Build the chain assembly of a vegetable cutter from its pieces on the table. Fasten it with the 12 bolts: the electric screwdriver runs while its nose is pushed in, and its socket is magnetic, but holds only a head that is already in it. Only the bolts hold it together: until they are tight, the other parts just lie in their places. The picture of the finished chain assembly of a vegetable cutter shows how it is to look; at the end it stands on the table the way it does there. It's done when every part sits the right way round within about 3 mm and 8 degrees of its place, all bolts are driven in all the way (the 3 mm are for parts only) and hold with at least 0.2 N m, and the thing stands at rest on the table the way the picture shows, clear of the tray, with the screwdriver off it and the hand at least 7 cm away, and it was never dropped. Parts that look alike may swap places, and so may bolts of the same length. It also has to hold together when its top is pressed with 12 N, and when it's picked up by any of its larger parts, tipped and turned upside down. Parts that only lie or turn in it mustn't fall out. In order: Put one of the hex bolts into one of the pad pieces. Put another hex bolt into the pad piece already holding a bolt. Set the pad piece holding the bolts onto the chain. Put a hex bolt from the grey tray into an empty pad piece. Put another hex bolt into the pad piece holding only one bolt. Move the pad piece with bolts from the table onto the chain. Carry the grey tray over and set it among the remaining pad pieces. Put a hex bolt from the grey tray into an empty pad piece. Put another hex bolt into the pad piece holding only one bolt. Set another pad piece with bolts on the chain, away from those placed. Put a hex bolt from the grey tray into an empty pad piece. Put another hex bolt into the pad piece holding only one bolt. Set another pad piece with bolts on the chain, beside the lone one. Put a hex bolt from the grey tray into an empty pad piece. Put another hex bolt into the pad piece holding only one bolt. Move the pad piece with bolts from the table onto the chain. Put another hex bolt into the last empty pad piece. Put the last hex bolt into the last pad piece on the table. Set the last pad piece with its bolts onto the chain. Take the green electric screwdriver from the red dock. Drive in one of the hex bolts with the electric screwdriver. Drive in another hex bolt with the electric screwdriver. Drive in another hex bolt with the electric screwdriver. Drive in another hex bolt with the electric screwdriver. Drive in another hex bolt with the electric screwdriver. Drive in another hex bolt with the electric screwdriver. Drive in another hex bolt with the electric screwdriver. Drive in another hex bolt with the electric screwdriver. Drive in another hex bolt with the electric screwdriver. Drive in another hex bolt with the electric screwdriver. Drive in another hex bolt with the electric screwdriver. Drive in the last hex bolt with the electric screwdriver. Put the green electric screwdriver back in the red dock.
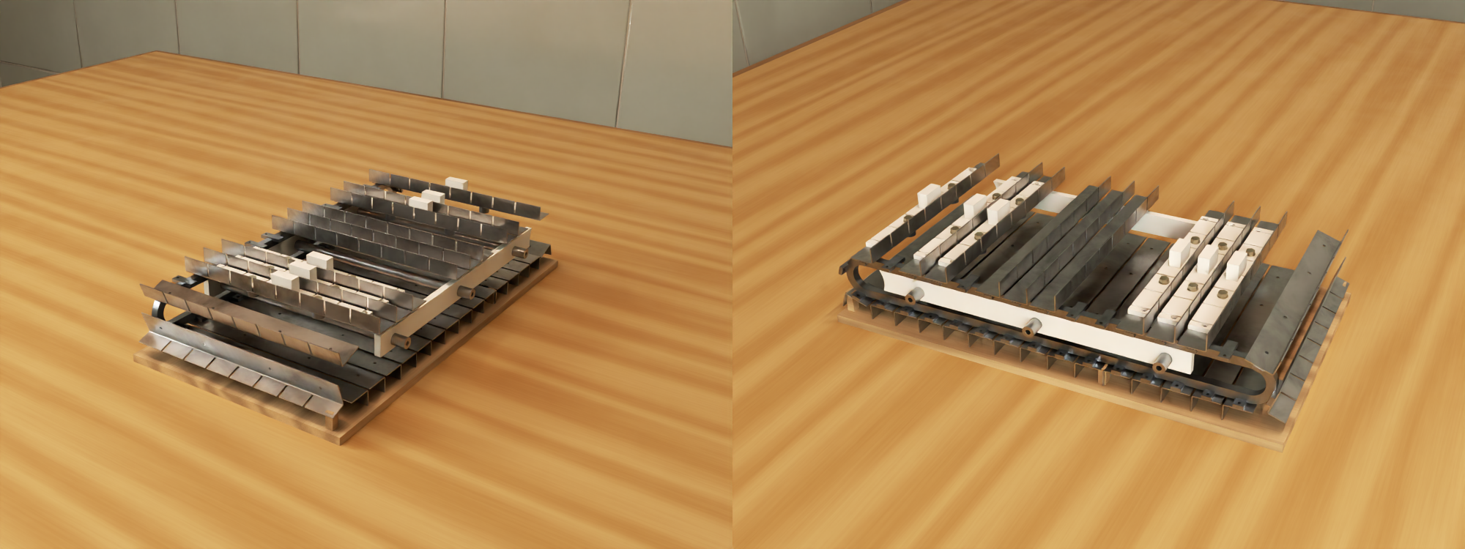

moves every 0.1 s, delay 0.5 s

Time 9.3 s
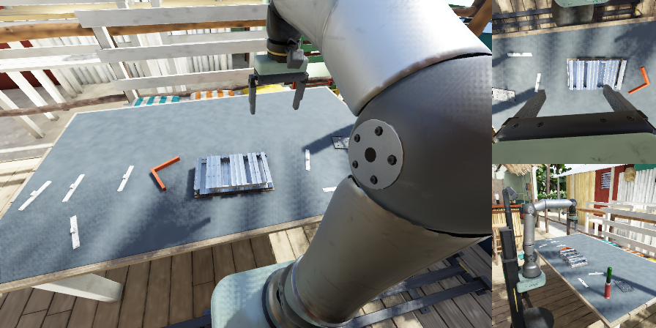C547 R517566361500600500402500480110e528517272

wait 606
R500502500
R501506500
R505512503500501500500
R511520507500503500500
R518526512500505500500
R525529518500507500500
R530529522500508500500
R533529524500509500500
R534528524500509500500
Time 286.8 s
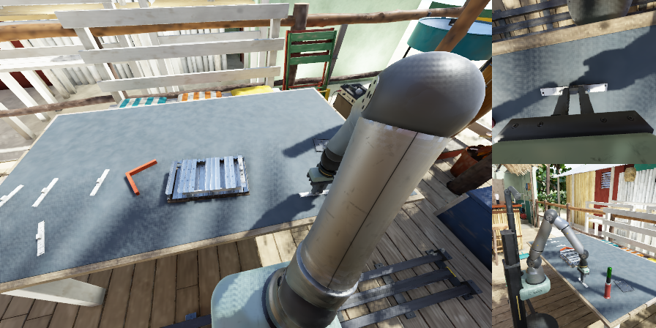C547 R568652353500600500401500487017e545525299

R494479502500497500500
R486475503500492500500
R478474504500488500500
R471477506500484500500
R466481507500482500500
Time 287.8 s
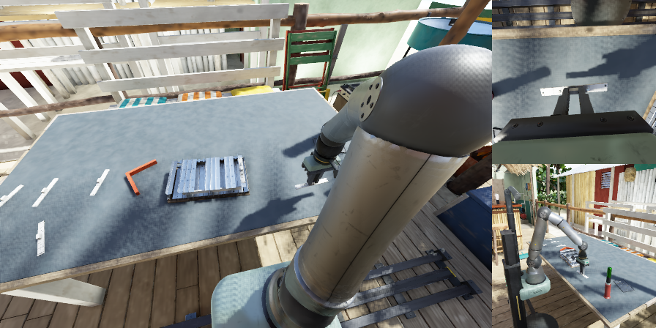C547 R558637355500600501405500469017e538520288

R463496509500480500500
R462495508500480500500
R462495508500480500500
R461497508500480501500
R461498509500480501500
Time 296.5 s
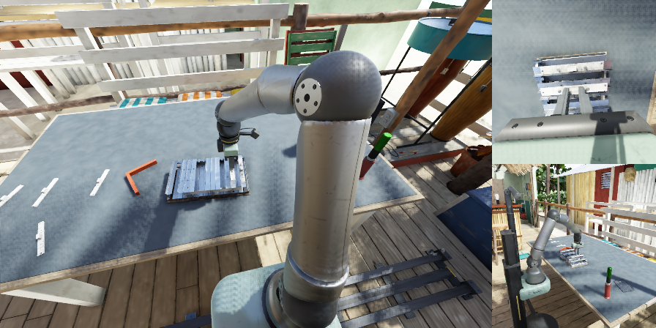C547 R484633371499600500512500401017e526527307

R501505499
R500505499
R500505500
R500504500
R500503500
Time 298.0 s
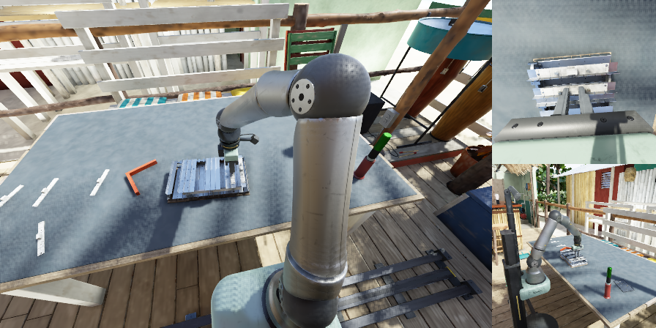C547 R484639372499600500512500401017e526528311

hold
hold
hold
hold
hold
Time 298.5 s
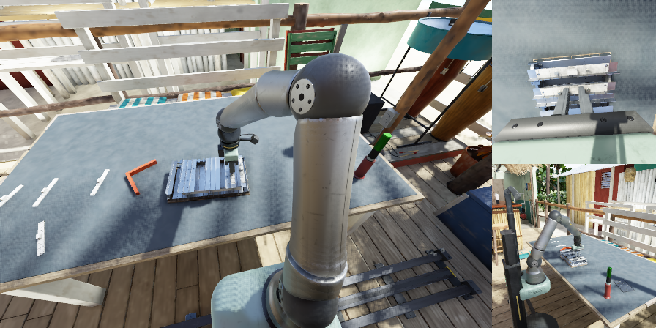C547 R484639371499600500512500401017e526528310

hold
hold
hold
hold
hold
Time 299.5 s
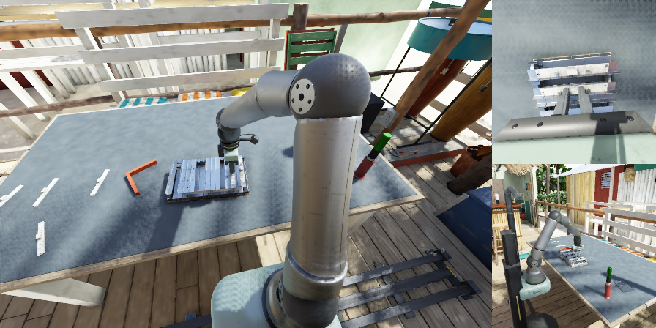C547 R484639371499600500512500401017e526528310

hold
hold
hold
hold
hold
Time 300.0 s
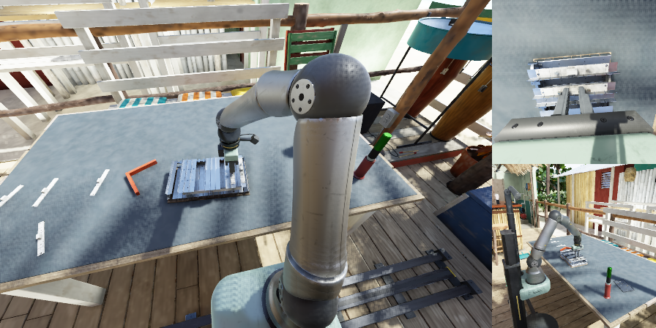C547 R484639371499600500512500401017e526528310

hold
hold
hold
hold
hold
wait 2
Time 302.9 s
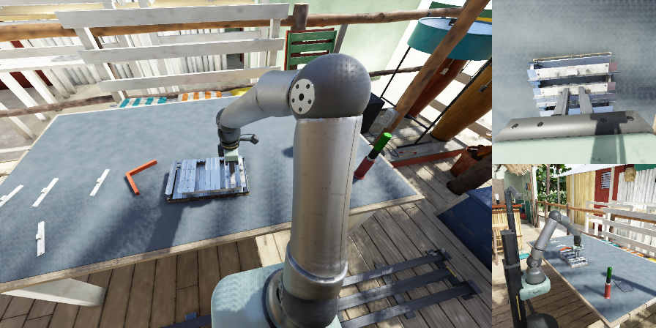C547 R484639371499600500512500401017e526528310

hold
hold
hold
hold
hold
hold
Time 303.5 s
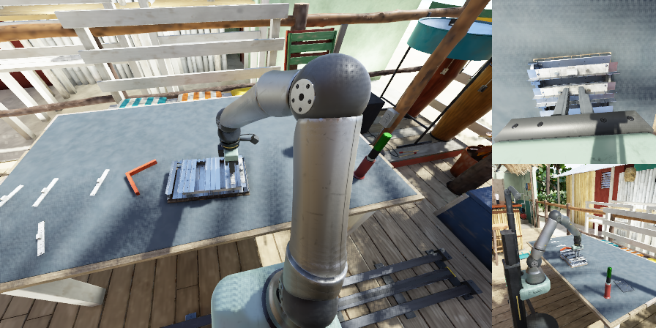C547 R484639371499600500512500401017e526528310

hold
hold
hold
hold
hold
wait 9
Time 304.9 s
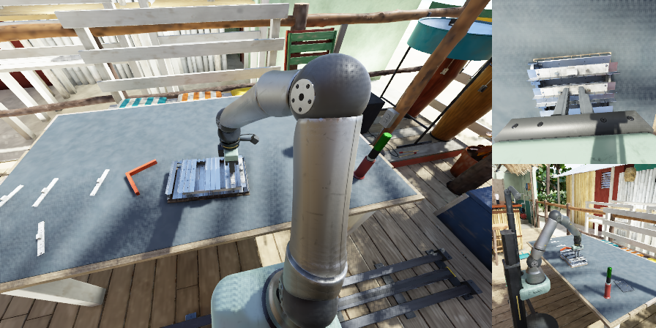C547 R484639371499600500512500401017e526528310

hold
hold
hold
hold
hold
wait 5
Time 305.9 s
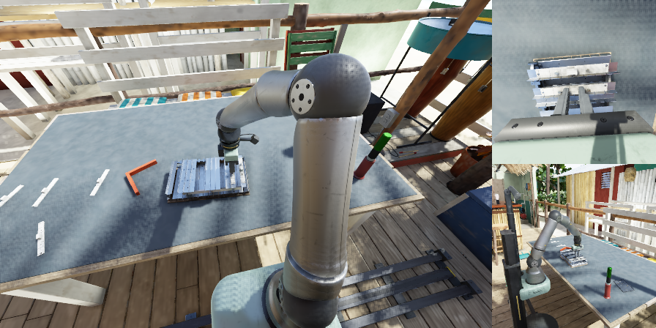C547 R484639371499600500512500401017e526528310

hold
hold
hold
hold
hold
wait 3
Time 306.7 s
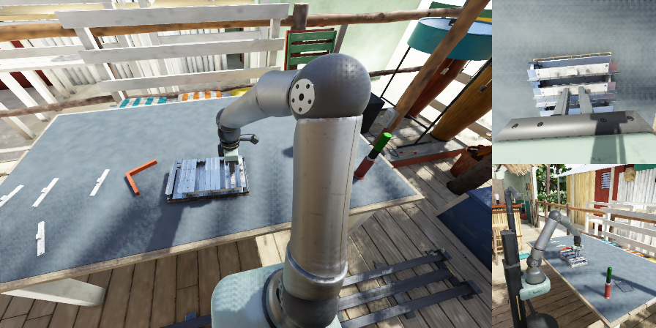C547 R484639371499600500512500401017e526528310

hold
hold
hold
hold
hold
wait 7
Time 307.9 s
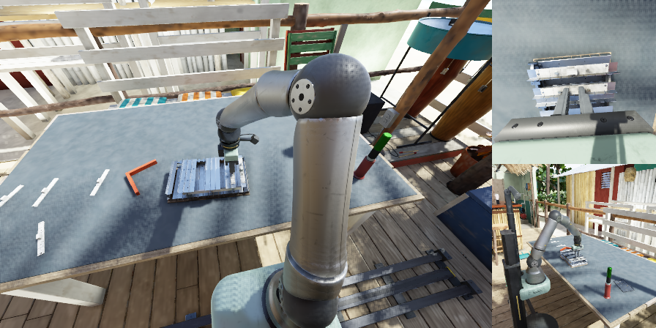C547 R484639371499600500512500401017e526528310

hold
hold
hold
hold
hold
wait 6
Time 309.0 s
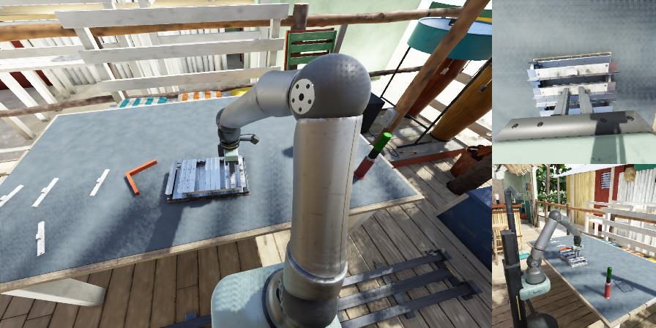C547 R484639371499600500512500401017e526528310

hold
hold
hold
hold
hold
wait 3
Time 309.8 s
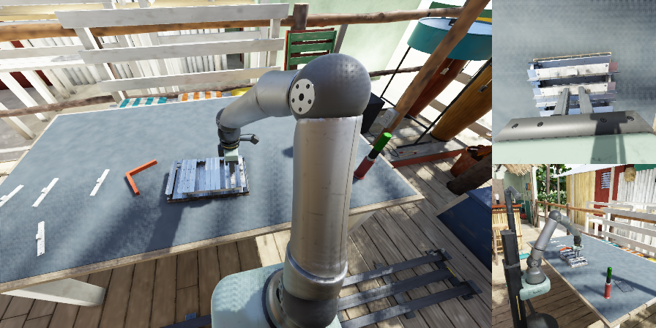C547 R484639371499600500512500401017e526528310

hold
hold
hold
hold
hold
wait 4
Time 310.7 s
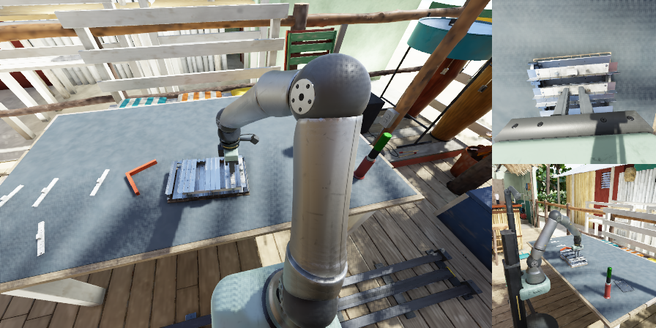C547 R484639371499600500512500401017e526528310

hold
hold
hold
hold
hold
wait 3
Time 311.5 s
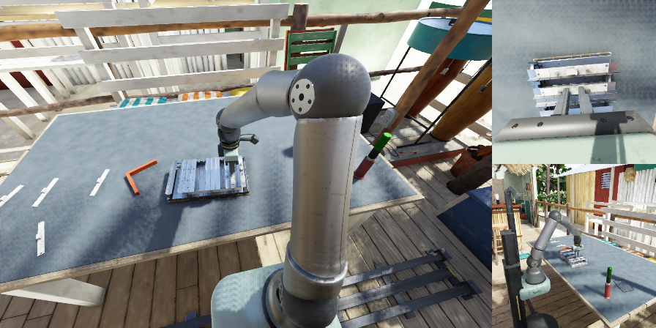C547 R484639371499600500512500401017e526528310

hold
hold
hold
hold
hold
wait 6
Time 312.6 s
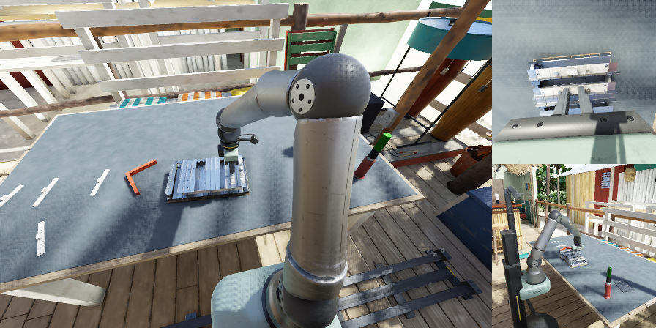C547 R484639371499600500512500401017e526528310

hold
R500500500500500500515
R500500500500500500507
R500500501500500500494
R500496500
R500492500
R502489501
R506488503500500500540
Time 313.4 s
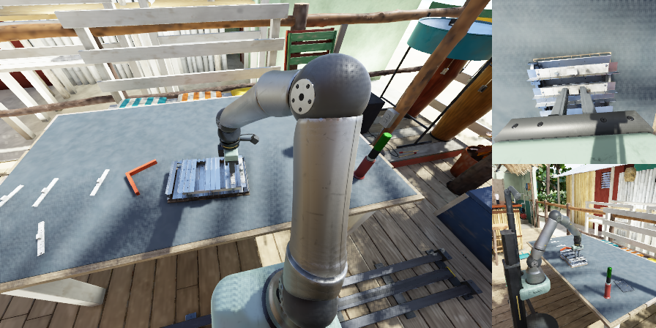C547 R484639371499600500512500401032e526528310

R515491507500501500540
R525494512500501500540
R534497516500502500540
R541498519500502500515
R545500521500502500500
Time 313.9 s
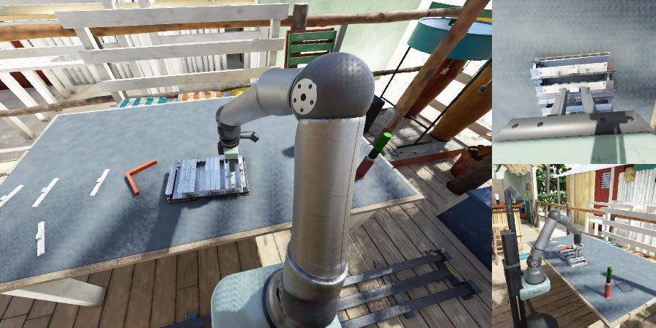C547 R484636372499600500512500401026e526528309

R546500521500503500500
R546500521
R546501520500502499500
R546501520500503499500
R546501520500503500500
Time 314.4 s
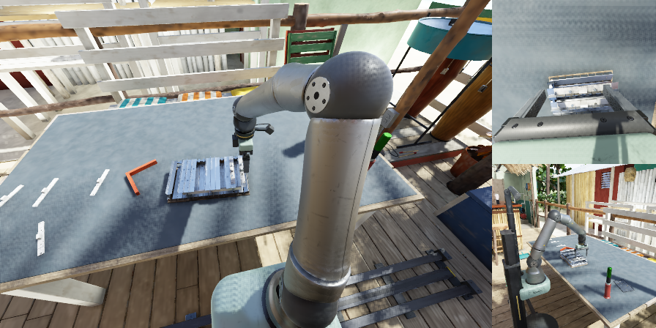C547 R499633379499600500510501400110e531527308

R547502520500502500500
R545503520500502500500
R545502520500502500500
R546501520501502500500
R546502520501502500500
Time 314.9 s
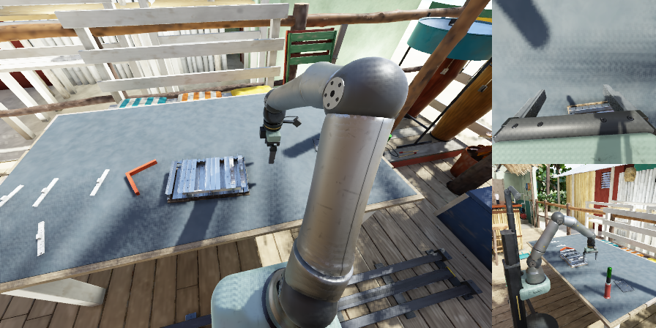C547 R524633391499600500505500400110e540530313

R545504520500503499500
R545505520
R546504520500502500500
R548504519500503500500
R548505519
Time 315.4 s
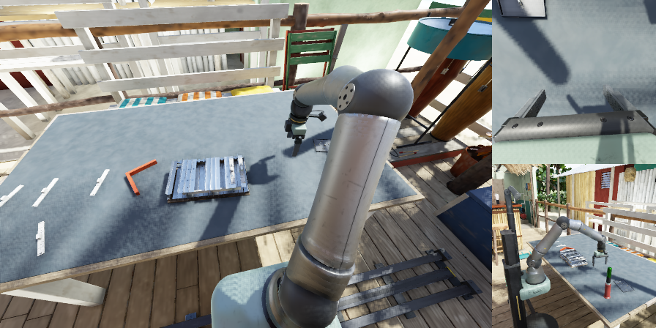C547 R550634402499600500501500400110e550537320

R545505519501502500500
R543505519501503500500
R536505517
R529505513500501499500
R520504509
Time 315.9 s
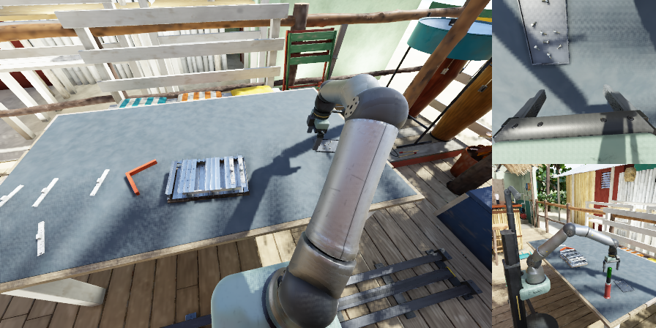C547 R578636414499600500496500400110e563552331

R512504506
R505502503
R501501501500501500500
hold
hold
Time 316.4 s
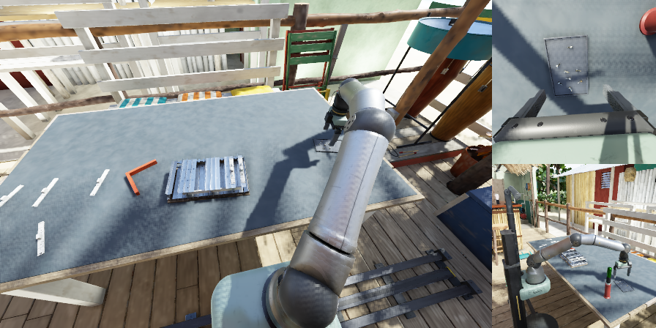C547 R597639422499600500493500400110e569565338

hold
hold
hold
hold
hold
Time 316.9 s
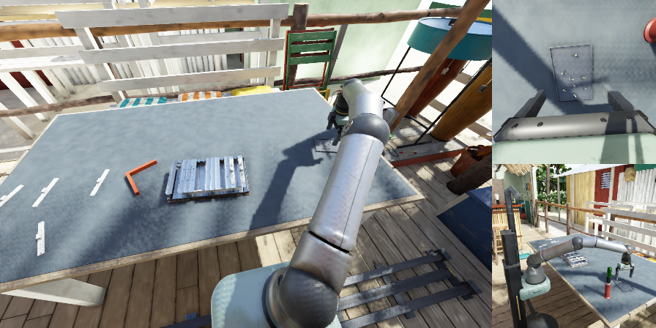C547 R600640424499600500492500400110e570569340

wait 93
R501503500
R502507501
R504514500
R506519499
R506521499
R503519500
R501515501501500500500
R501512500
R500510500
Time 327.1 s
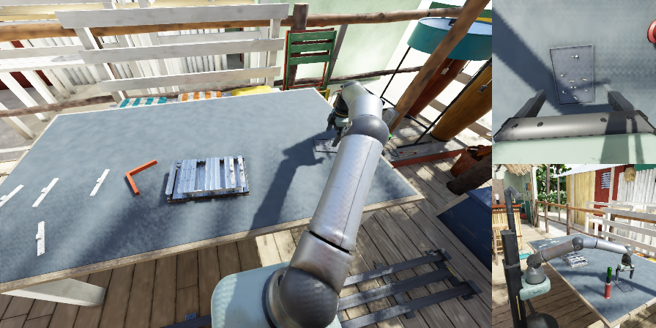C547 R601643424499600500492500400110e571570340

R499508501
R500505501
hold
hold
R500499500500500500494
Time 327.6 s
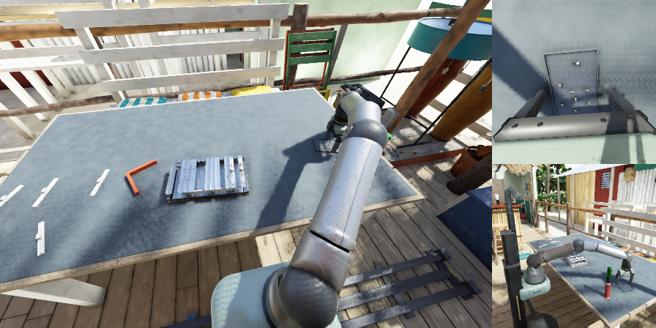C547 R603652424499600501492501400110e573574341

hold
R500500500500500500494
hold
R500500500500500500494
hold
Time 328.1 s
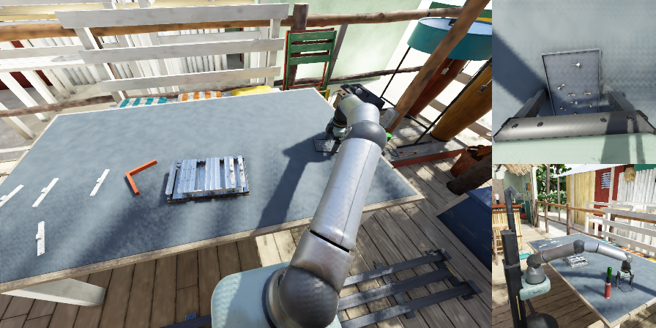C547 R603655424499600501492501400110e573575341

hold
hold
R500500500500500500494
hold
hold
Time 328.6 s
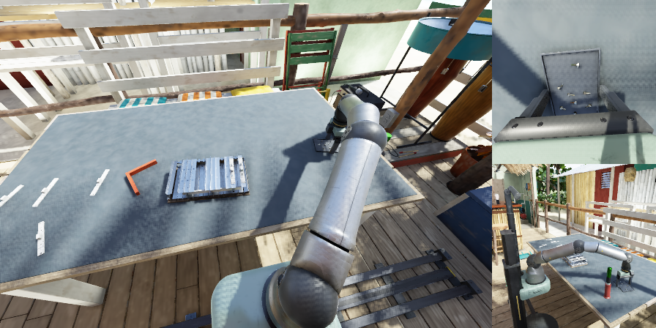C547 R603655424499600501492501400096e573575341

hold
hold
hold
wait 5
R500497501
R500494501
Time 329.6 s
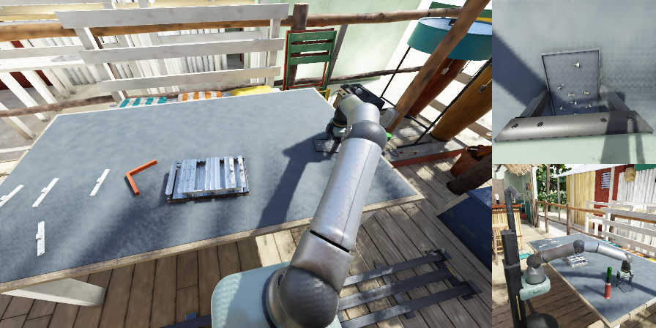C547 R603655424499600501492501400096e573575341

R499489501
R499484500
R496478498
R491476496500501500500
R482476494500503500500
R475478492500504500500
R467479489500505500500
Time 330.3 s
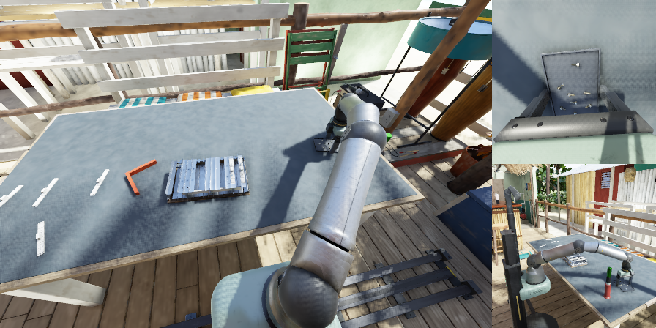C547 R603653424499600501492500400096e572574341

R461481485500506500500
R457483484500507500500
R456484483500507500500
R455486483500507500500
R453487483500507500500
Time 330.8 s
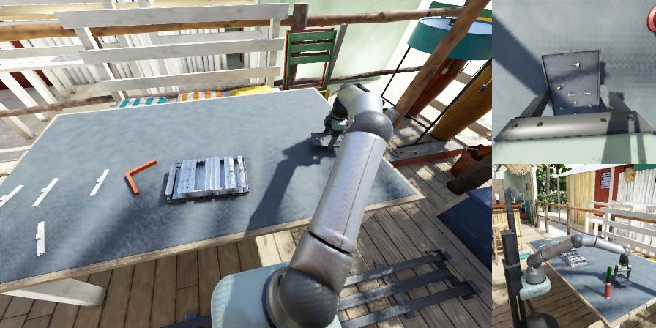C547 R595643422499600501488501401096e569564337

R453489484500507500500
R453490484500507501500
R453491483499507501500
R453492483500507500500e482486487
R453493484500507500500
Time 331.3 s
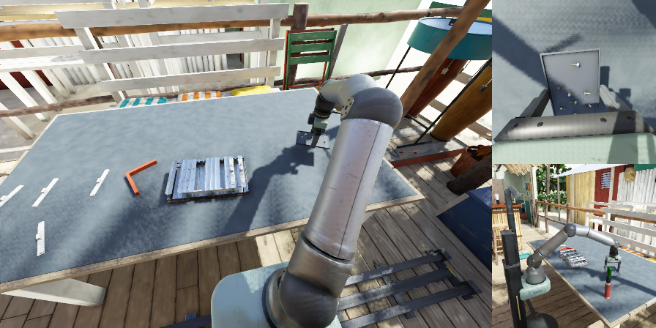C547 R572636413499600501475501403096e557547328

R454494484500507500500
R453494483500507500500
R453494482500507500500
R454494484500507500500
R454495485500507501500
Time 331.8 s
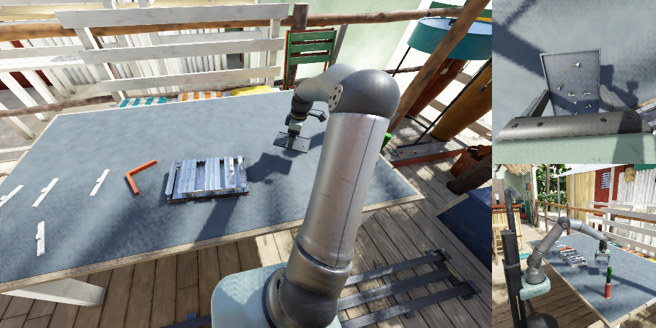C547 R546632404499600501461501408096e545536320

R454496483500507501500
R454496482500507500500
R453498482500507500500
R453499483500507500500
R453498483500507500500
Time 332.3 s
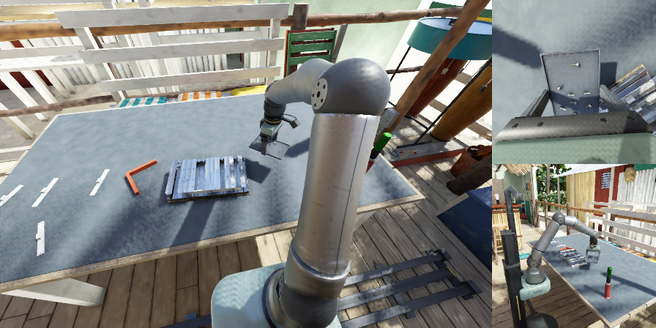C547 R520630395500600501448501414096e534531314

R453497484500507500500
R456497484500507501500
R460498485500506501500
R465499487500505500500
R469500489500504500500
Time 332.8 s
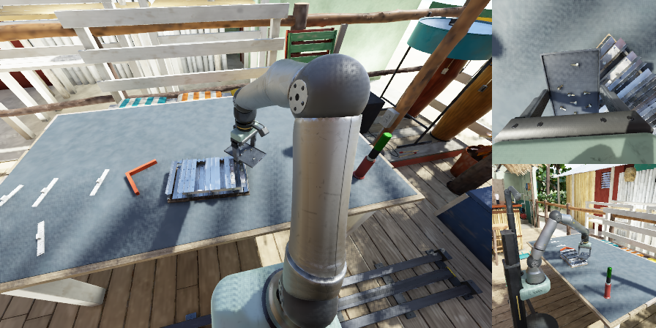C547 R494630385500600501437501423096e525529310

R475499491500504500500
R480498493500503500500
R487498496500502500500
R493498498
R497498499
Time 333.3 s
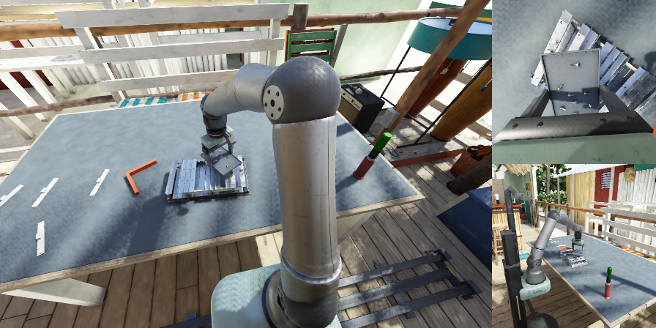C547 R469631376500600501427501432096e514530310

hold
hold
hold
hold
hold
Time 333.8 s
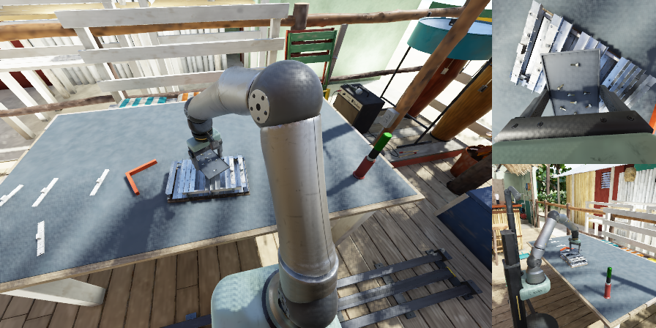C547 R461631373500600501424501435096e511530310

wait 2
B500503500
B500510500
B500518500
B500525500
B500532500
B499539500
B499545500
B500551500
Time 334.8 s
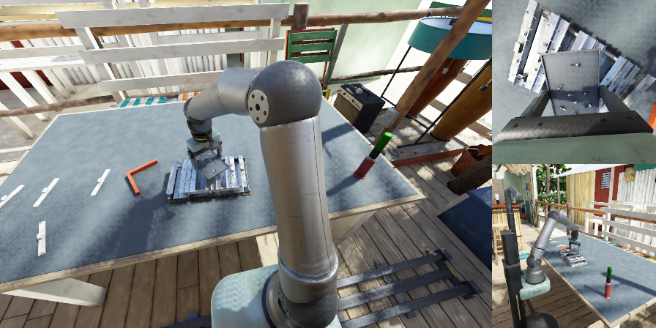C547 R461631373500600501424501435096e510530310

B500556500
B499560500
B499563501
B500566501
B500568500
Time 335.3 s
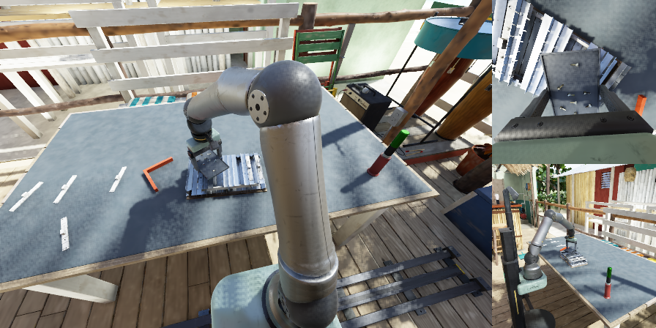C547 R460631373500600501424501435096e508530310

B499570500
B499570500
B500570500
B500568500
B499566500
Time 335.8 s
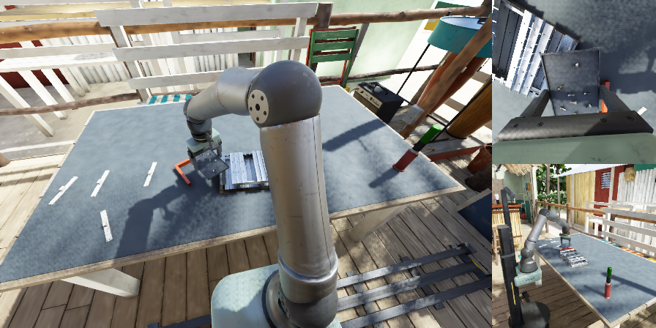C547 R461631373500600501424501435096e507530309

B499564500
B500561500
B500556500
B499551500
B499545500
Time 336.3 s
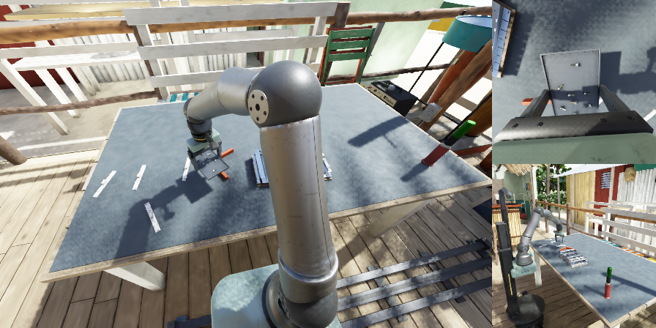C547 R461631373500600501424501435096e511530310

B500539501
B500533500
B500526500
B500519500
B500511500
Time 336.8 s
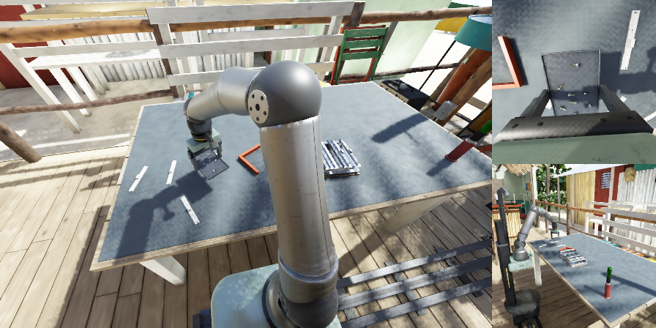C547 R461631373500600501424501435096e509530310

hold
hold
hold
hold
hold
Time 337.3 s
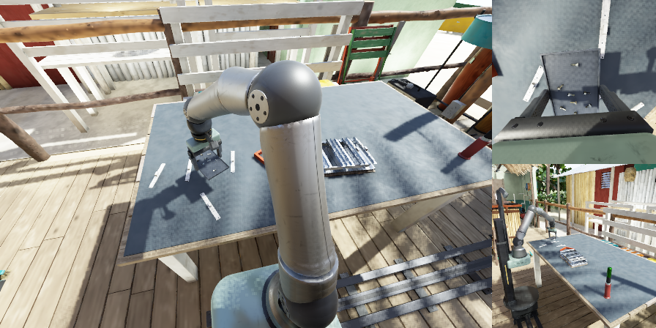C547 R461631373500600501424501435096e511530310

hold
hold
hold
hold
hold
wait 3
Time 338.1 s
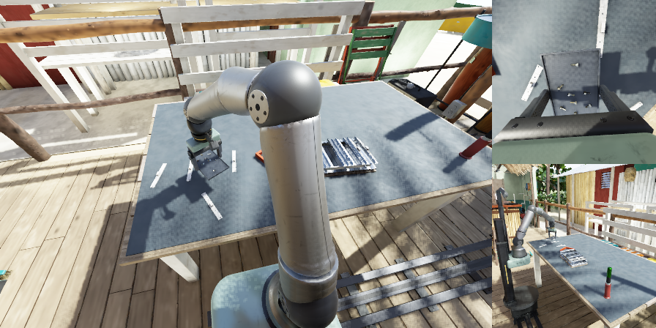C547 R461631373500600501424501435096e511530310

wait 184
R500499500
R500503500
R501508500
R502513501
R503520503
R506525504
R506525503
R505523501500501501500
R503518500
R502513500
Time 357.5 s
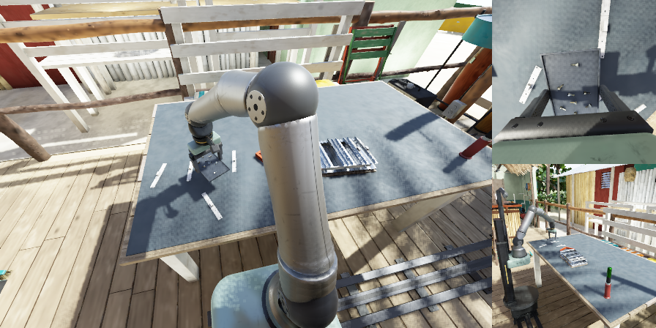C547 R461636374500600501424501435096e510532312

R500508500
R500505500
R500503500
R500502500
R500500499
